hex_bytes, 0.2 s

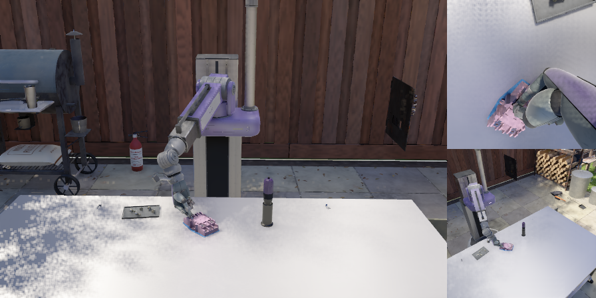R -129 830 1515, 60 42 -68, -17 90 40, 0, tips 16 45 121, 17 56 121, 7 33 73, -8 30 65, -16 31 59. Base. Camera 877, 0 35 94, 100 0 0

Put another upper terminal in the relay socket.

7FD8168086C786A7FCFFF800800800800800800800800800800800800800800800800800800
